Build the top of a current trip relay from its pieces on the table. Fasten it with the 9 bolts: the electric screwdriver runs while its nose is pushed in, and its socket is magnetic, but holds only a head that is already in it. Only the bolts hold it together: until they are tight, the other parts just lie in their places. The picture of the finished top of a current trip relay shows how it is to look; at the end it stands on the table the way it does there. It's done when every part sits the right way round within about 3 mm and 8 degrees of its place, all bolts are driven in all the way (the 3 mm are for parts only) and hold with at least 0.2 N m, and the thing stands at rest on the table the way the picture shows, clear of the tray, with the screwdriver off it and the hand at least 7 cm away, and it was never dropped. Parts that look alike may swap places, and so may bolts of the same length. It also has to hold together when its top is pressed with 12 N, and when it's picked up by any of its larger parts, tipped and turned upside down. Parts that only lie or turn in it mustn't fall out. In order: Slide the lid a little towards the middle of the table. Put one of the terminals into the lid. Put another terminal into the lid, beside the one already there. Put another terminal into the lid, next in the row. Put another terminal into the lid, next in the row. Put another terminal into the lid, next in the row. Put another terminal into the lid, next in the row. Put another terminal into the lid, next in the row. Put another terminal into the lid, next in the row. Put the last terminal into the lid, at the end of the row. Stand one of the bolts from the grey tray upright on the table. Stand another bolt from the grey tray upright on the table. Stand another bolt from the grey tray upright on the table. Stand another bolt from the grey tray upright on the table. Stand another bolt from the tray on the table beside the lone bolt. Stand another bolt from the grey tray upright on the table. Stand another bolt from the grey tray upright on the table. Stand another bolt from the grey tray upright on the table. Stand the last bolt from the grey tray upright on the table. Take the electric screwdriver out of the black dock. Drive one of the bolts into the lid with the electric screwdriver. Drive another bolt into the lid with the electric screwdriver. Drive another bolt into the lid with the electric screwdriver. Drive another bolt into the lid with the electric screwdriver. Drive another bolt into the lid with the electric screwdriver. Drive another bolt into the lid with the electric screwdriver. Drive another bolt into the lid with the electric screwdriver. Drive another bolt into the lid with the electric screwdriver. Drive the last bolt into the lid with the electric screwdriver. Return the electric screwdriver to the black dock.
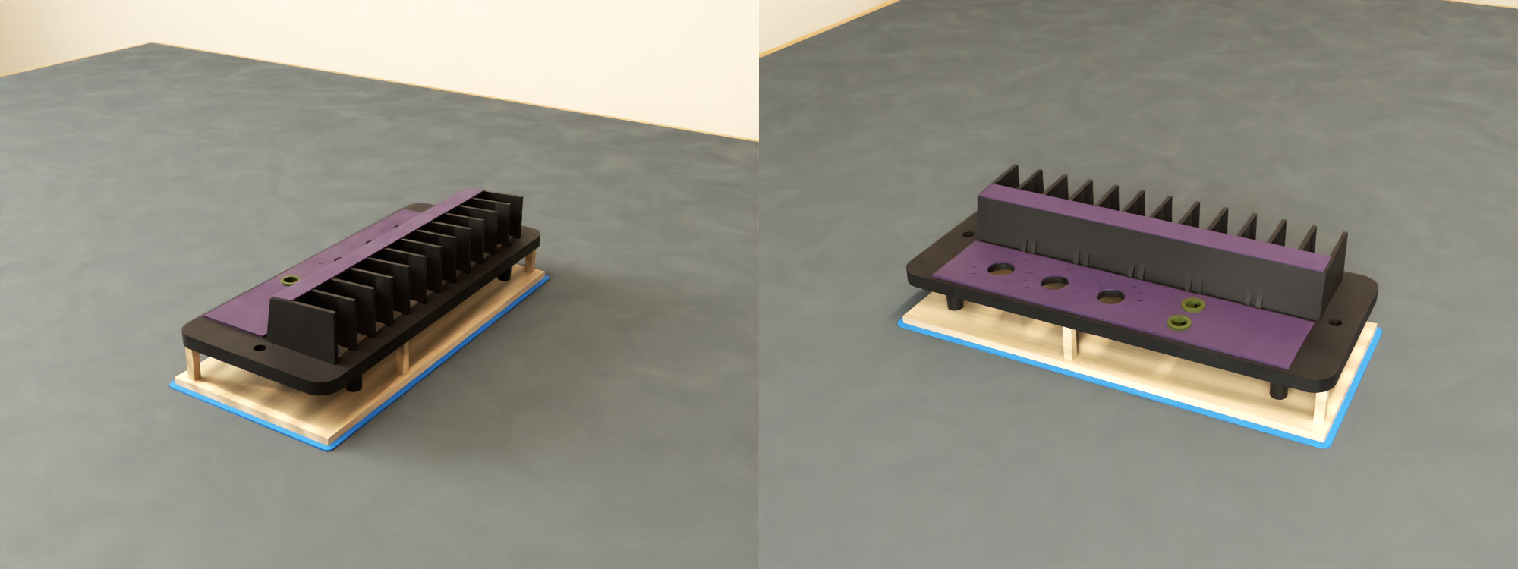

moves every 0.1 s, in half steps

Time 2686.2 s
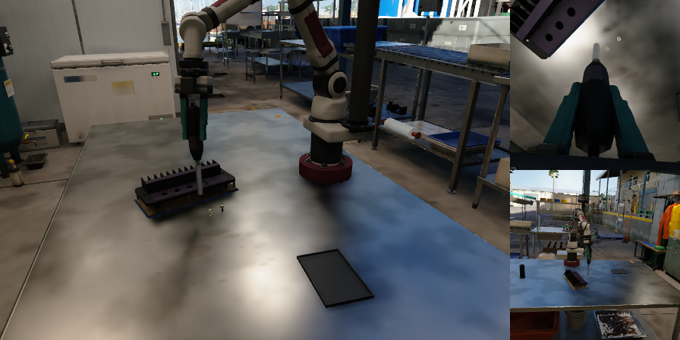C523 R462567455496598481597500477033

R529516475500490500500
R521516481500494498500
R515514483500494498500
R512512490
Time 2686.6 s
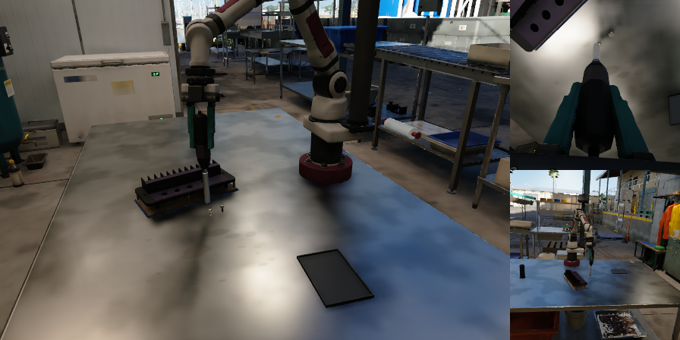C523 R466571451497598481598500482033

R508510494500498500500
R504510498
R504508498
R502506500
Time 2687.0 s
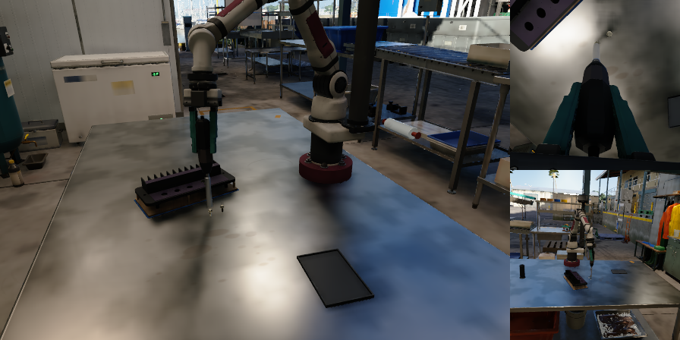C523 R467574450497598481598500483033

R502504500
R500504500
R500504500500498500500
R500502502
